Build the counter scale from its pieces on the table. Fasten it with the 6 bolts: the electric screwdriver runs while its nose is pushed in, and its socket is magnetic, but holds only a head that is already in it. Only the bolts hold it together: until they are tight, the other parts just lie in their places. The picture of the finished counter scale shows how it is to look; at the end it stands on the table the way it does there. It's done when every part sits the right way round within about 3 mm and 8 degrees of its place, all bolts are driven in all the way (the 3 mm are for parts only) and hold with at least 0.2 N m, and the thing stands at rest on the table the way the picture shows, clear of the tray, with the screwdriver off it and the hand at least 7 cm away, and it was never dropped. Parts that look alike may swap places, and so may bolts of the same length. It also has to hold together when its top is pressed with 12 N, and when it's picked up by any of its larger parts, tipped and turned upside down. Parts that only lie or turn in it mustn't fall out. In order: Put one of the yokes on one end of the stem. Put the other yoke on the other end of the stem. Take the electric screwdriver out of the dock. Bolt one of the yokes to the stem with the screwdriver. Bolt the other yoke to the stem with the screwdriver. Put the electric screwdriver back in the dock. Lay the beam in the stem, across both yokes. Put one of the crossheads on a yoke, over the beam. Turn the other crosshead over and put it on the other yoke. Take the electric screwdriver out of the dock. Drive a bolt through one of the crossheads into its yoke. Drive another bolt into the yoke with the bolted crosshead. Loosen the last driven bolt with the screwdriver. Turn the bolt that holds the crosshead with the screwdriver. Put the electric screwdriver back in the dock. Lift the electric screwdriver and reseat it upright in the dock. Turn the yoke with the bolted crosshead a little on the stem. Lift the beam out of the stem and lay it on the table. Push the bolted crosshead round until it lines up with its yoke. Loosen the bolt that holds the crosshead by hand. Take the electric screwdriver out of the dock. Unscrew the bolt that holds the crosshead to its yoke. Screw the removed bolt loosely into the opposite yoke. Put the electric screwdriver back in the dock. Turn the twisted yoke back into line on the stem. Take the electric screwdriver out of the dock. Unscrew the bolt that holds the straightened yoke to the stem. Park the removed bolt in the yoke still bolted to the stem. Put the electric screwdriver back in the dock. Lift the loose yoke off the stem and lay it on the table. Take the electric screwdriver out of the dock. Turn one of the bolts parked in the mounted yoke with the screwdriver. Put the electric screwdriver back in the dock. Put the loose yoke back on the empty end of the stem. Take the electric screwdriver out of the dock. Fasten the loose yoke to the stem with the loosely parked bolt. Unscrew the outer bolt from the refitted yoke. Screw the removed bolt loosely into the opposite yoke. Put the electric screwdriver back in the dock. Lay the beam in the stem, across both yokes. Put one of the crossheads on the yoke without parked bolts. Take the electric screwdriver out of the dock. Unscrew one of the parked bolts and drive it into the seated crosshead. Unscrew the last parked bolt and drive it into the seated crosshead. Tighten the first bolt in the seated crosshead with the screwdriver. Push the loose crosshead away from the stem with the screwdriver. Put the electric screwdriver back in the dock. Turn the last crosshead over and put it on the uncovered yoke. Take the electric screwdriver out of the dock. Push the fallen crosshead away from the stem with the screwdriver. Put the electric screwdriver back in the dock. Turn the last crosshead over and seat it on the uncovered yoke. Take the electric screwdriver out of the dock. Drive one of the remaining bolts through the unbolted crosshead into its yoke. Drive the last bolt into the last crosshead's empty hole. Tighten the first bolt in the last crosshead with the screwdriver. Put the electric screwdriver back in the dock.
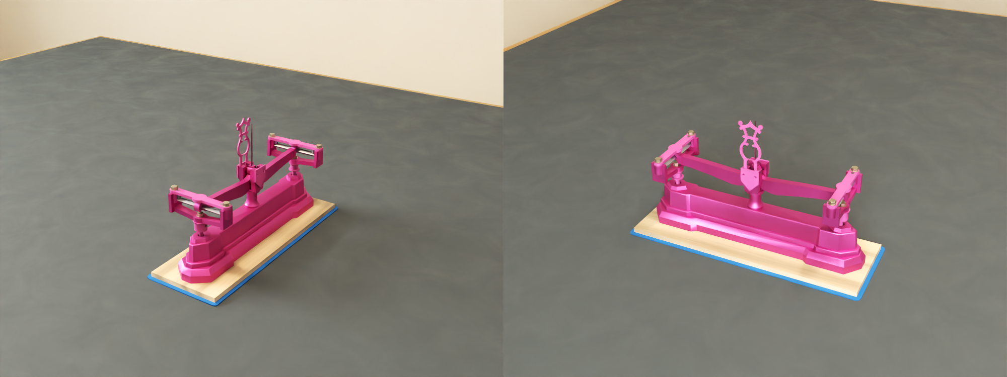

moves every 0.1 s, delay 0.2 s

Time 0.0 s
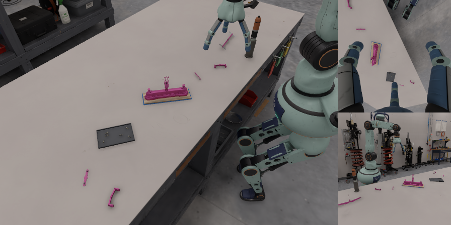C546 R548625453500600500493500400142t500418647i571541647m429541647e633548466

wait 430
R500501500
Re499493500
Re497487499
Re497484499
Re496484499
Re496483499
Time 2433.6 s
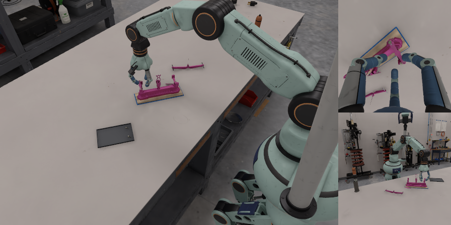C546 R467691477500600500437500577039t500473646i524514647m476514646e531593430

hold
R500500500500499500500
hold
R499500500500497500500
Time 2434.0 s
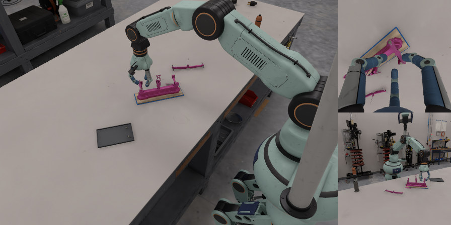C546 R467691477500600500437500577039t500473646i524514647m476514646e531593430

R498500500500496500500
R498500500500496500500i499500499
R498500500500496500500
R498500500500495500500i501501500
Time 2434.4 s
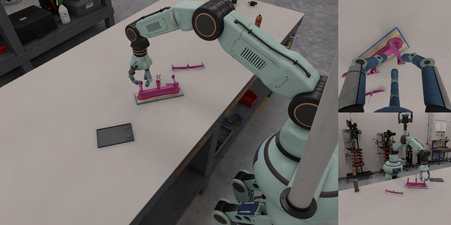C546 R467691477500600500433500574038t500473646i523513646m476514646e531594430

R498500500500495500500i502501501
R498500500500496500500
R498498500500496500500
R499494500500497500500
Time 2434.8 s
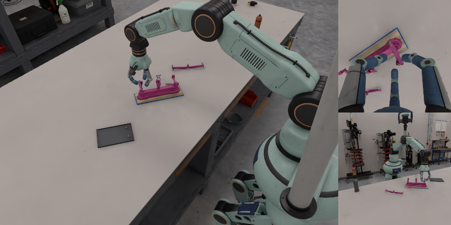C546 R466691477500600500428500569039t500473646i523514646m476514646e531595430

R500490500500498500500
R500486500
R500482500
R500482500
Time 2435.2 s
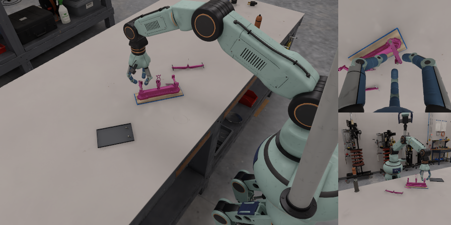C546 R466688477500600500425500566039t500473646i524514646m476514646e531593429

R500486500
R499492500
hold
hold
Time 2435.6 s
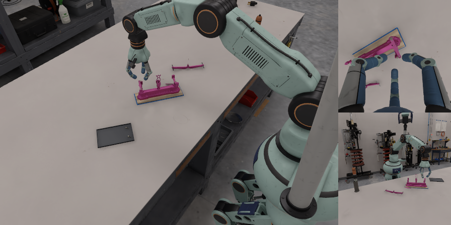C546 R465681477500600500425500566039t500473646i524514646m476514646e532590428

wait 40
Rt500499500
Rt500492503i507504502m493504502
Rt500478505i522512505m478513505
Rt500462503i537521502m464521502
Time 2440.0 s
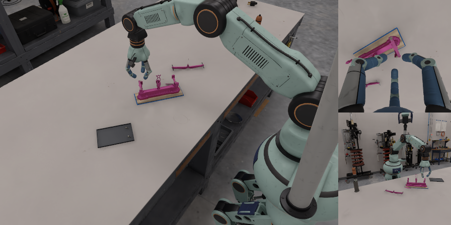C546 R465681477500600500425500566040t500472646i524514647m476514647e532590428

Rt500458498i538522498m462522498
Ri526515495m474515495
Rt500483496
hold
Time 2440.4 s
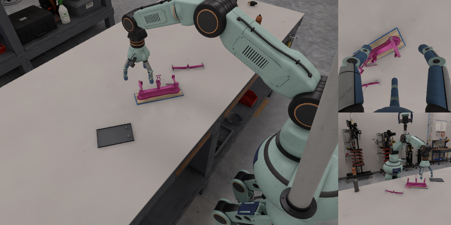C546 R465681477500600500425500566130t500428649i563537650m437537650e532590428

hold
Rt500500499
Rt500501500
hold
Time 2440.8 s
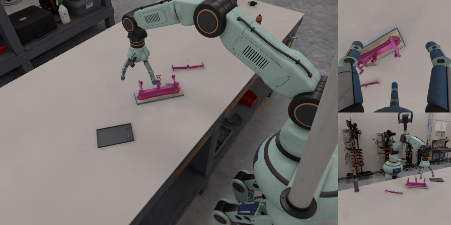C546 R465681477500600500425500566142t500417646i571541647m429541646e532590428

R500500500500499500500t500503500i497498500m503498500
R500499498500498500500t500513500i489494500m511494500
R500497494500496500500i490494500m510494500
R500496488500493500500t500510500i490495500m510494500
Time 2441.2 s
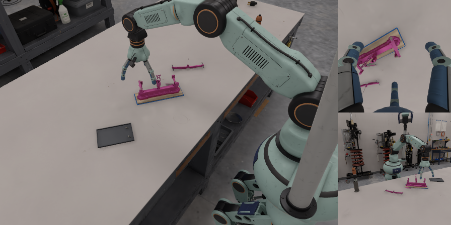C546 R465681476500600500424500565136t500423647i566538647m434538647e532590428

R500496482500489500500t500506500i490494500m510494500
R500496480500487500500t500505500i490494500m510494500
R500496480500488500500t500505500i490494500m510494500
R500497484500490500500t500507500i490494500m510494500
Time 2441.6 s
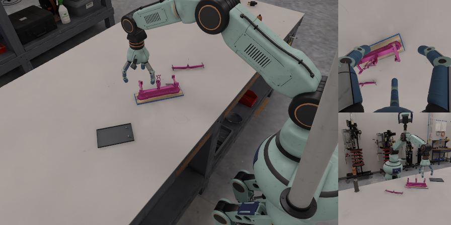C546 R465679470500600500417500555111t500434647i554531647m446531647e533586426

R500500489500493500500t500508500i490494500m510494500
R500500495t500509500i490494498m510494498
R500500499499499500500t500509500i490494493m510494493
Rt500509500i490494489m510494489
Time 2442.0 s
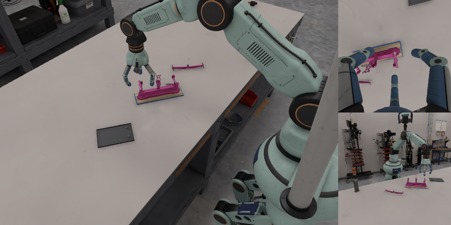C546 R465679464500600501410499544086t500443647i542524647m458524647e533581422

Rt500508500i489494489m511494489
Rt500511493i490494492m510494492
Rt500512489i491495496m509495496
Rt500512488i491495499m509495499
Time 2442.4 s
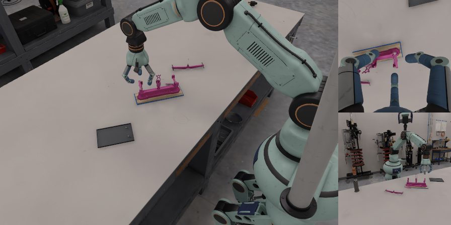C546 R465679464500600500410500543053t500457645i526515634m474515634e533581422

Rt500511492i489494500m511494500
Rt500509496i496497500m504498500
Rt500507499i495497500m505497500
Rt500505500
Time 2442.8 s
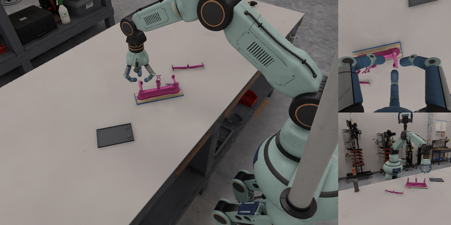C546 R465679464500600500410500543027t500472633i516509633m484509633e533581422

Rt500504500
Rt500507500
hold
Rt500505500
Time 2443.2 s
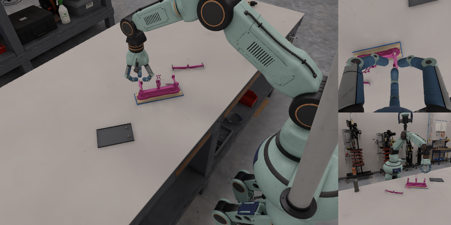C546 R465679464500600500410500543019t500479633i513508633m487508633e533581422

Rt500501499i498499499m502499499
Rt500503498i495497497m505497497
Rt500502500i500501500m500500499
Ri502501501m498501501
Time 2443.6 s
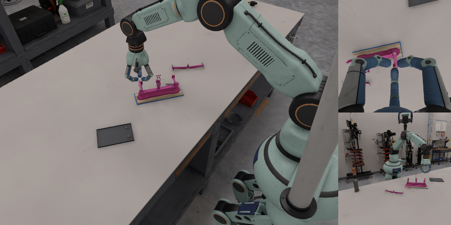C546 R465679464500600500410500543013t500483632i511506632m489507632e533581422

hold
hold
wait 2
R500502500
R500505500
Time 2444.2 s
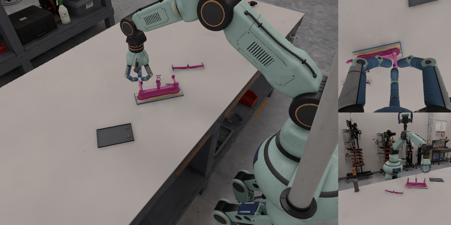C546 R465679464500600500410500543014t500485632i513507633m487507633e533581422

R499509500
R499511501
R500513501
R500515501
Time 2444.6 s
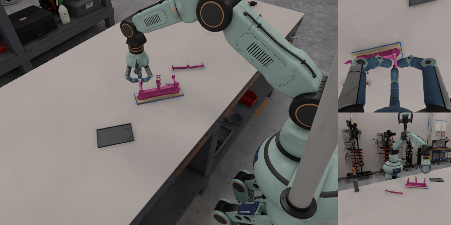C546 R465681464500600500410500543014t500485632i513507633m487507633e533583423

R500514500
R499510500
R500507500
R500505500
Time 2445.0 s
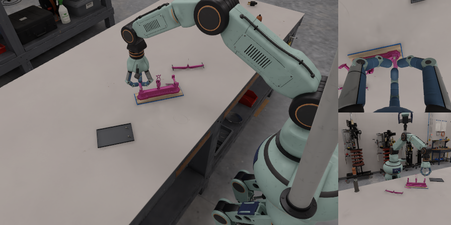C546 R465687465500600500410500543014t500485632i513507633m487507633e531586423

hold
hold
hold
hold
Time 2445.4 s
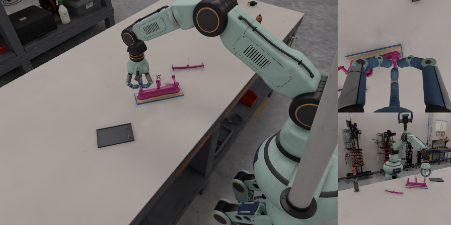C546 R465689465500600500410500543014t500485632i513507633m487507633e531587424

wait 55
R500502500
R500504500
R500505500
R500506500
R500506500
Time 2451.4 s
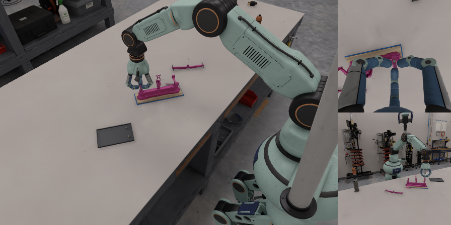C546 R465690465500600500410500543014t500485632i513507633m487507633e531587424

R500505500
hold
hold
hold
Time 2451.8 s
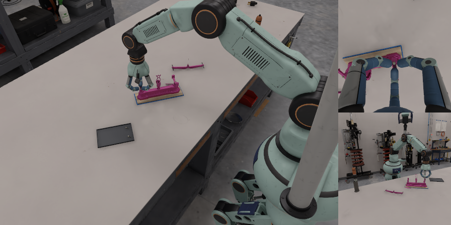C546 R465692465500600500410500543014t500485632i513507633m487507633e530588424

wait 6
R500501500
R501502500
R501503500
hold
R500502500
hold
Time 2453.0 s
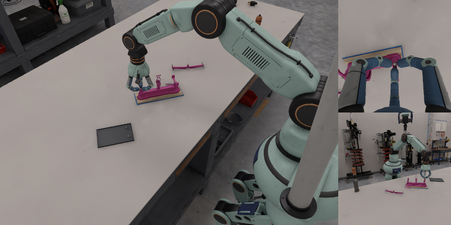C546 R465693465500600500410500543014t500485632i513507633m487507633e530589424

hold
R500500500
hold
hold
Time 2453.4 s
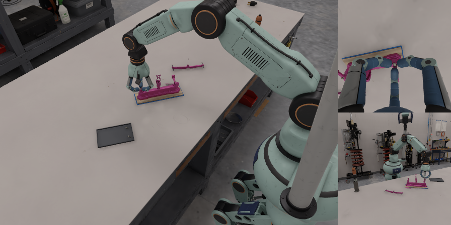C546 R465693465500600500410500543014t500485632i513507633m487507632e530589424

hold
hold
hold
hold
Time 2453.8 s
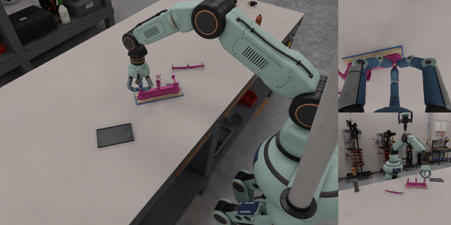C546 R465693465500600500410500543014t500485632i513507633m487507633e530589424

hold
hold
hold
hold
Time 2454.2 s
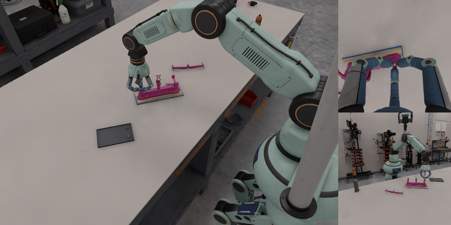C546 R465693465500600500410500543014t500485632i513507633m487507633e530589424

hold
hold
hold
hold
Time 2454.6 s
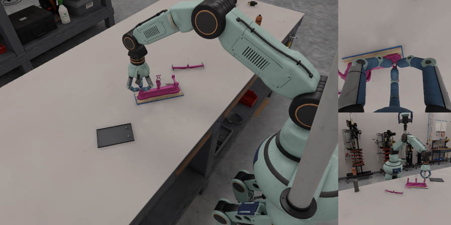C546 R465693465500600500410500543014t500485632i513507633m487507633e530589424

hold
hold
hold
hold
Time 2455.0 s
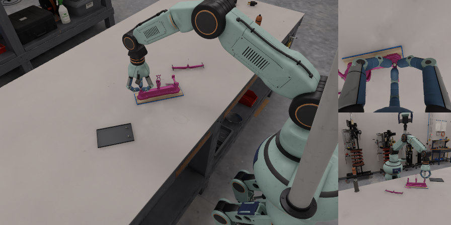C546 R465693465500600500410500543014t500485632i513507633m487507633e530589424

hold
hold
hold
hold
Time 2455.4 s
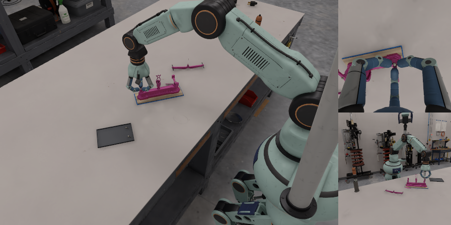C546 R465693465500600500410500543014t500485632i513507633m487507633e530589424

Rm500501501
hold
hold
hold
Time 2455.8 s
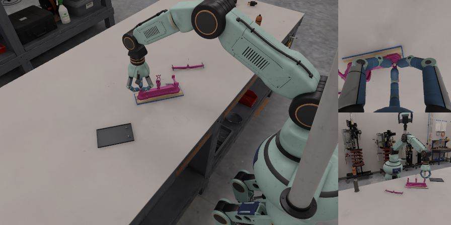C546 R465693465500600500410500543014t500485633i513507633m487507633e530589424

hold
hold
Rm499501500
hold
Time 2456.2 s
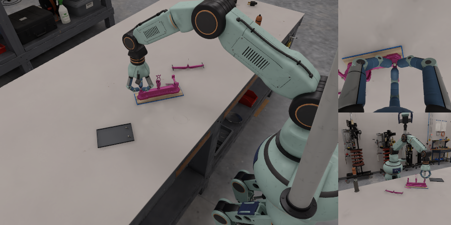C546 R465693465500600500410500543014t500485633i513507633m487508633e530589424

hold
hold
hold
hold
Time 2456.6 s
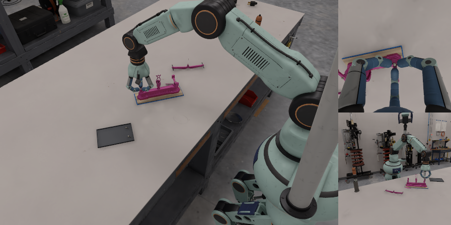C546 R465693465500600500410500543014t500485633i513507633m487508633e530589424

Rm500499500
hold
hold
hold
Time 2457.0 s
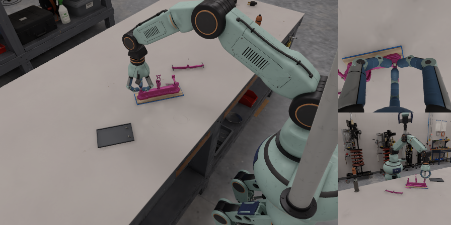C546 R465693465500600500410500543014t500485633i513507633m487508633e530589424

hold
Rt500504500i497498500m503499500
Rt500505500i495498500m504498500
Rt500505500i495498500m504498500
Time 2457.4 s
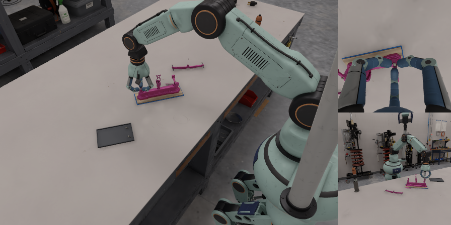C546 R465693465500600500410500543014t500485633i513507633m487507632e530589424

Rt500505500i495497500m504498500
Rt500505500i495497500m504498500
Rt500499500i499499499m504498500
Rt500499500m504497500
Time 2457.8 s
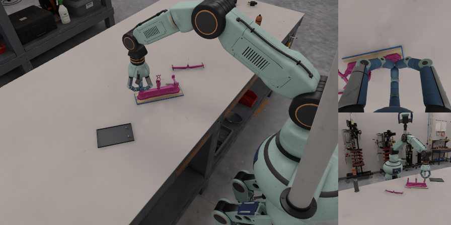C546 R465693465500600500410500543003t500491633i508505633m491505632e530589424

Rt500503498i496497497m502499498
Rt500505497i494496496m504498496
hold
R500500500t500505497i493496495
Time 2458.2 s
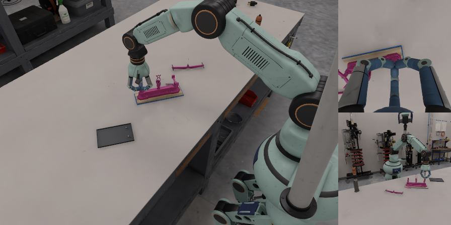C546 R465693465500600500410500543001t500491633i508504633m494504633e530589424

Rm505497496
Rt500506496i492495494m506496495
Rm507496495
hold
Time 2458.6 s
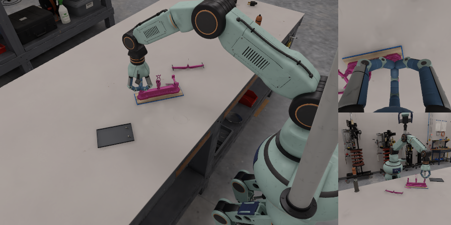C546 R465693465500600500410500543001t500492633i507504633m493504632e530589424

hold
hold
hold
hold
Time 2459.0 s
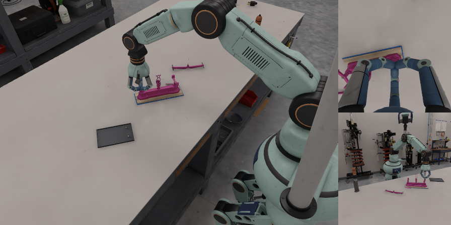C546 R465693465500600500410500543001t500492633i507504633m493504633e530589424

hold
hold
hold
hold
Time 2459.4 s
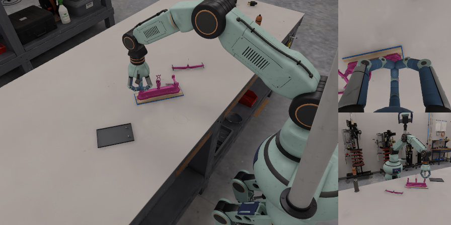C546 R465693465500600500410500543001t500492633i507504633m493504633e530589424

hold
hold
hold
hold
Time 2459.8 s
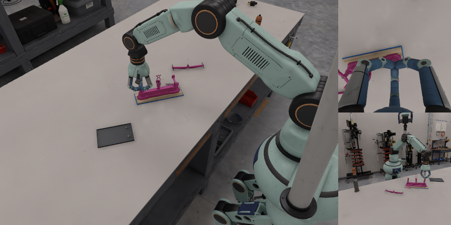C546 R465693465500600500410500543001t500492633i507504633m493504633e530589424

hold
hold
hold
hold
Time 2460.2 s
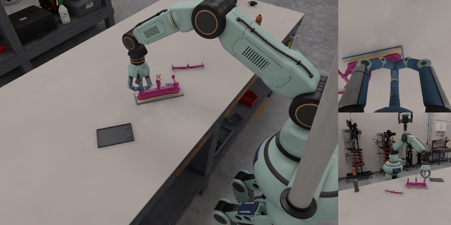C546 R465693465500600500410500543001t500492633i507504633m493504633e530589424

hold
hold
R500500500500495500500
R500500500500488499500
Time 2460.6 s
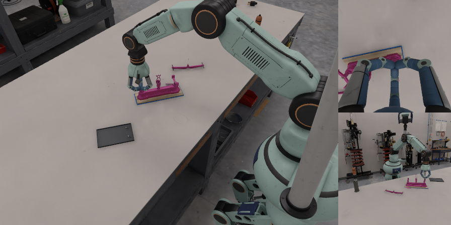C546 R465693465500600500410500543001t500492633i507504633m493504633e530589424

R500501500500485499500
R500501500500485500500m507496494
R500500500500485500500
R500500500500485500500
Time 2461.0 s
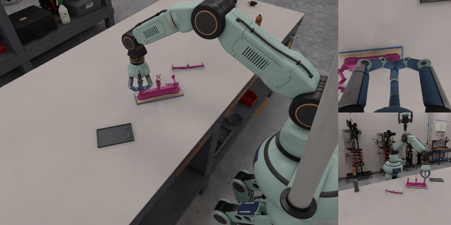C546 R465693465500600500404501527001t500492633i507505633m493504633e530589424

R500500500500485500500
R500500500500485500500
R500500500500485500500
R500500500500485500500
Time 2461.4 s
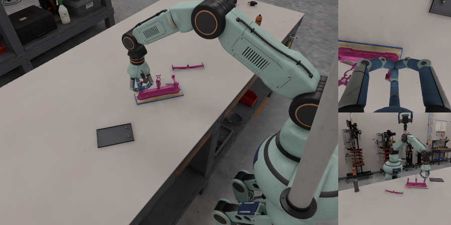C546 R465693465500600500400500507000t500492633i507505633m493504633e530589424

R500500500500485500500
R500500501500485500500
R500500501500485500500
R500500500501485500500m507497495
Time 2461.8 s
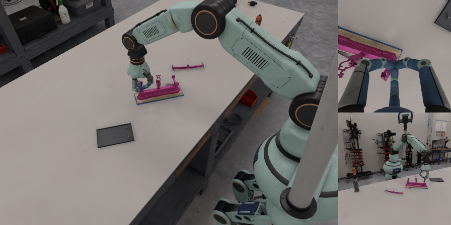C546 R465693465500600500402500481000t500492633i507504633m493504632e530589424

R500500500500501500500
hold
hold
hold
